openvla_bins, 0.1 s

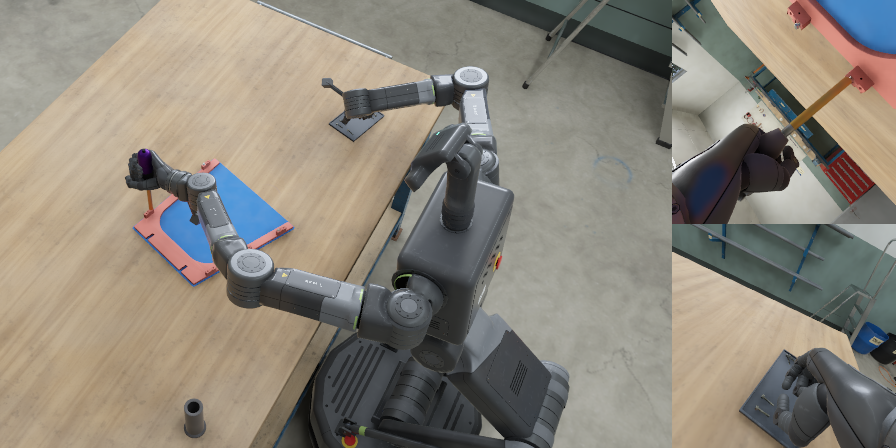R 38 -311 2223, -30 43 85, 51 -68 53, 0, tips 17 36 106, 18 58 108, 7 43 74, -10 40 66, -21 39 59. L -519 -114 1836, -99 12 -11, 16 70 -70, 0, tips 36 -63 103, 20 -36 71, 6 -34 71, -9 -30 67, -21 -29 65. Base. Camera 1631, 12 -58 -80

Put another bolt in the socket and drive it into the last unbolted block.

128 128 128 128 128 128 0 128 128 128 128 128 128 128 128 128 128 128 128 128 128 128 128 127 127 128 128 128 0 128 128 128 128 128 128 127 128 129 128 128 128 128 128 128 128 128 128
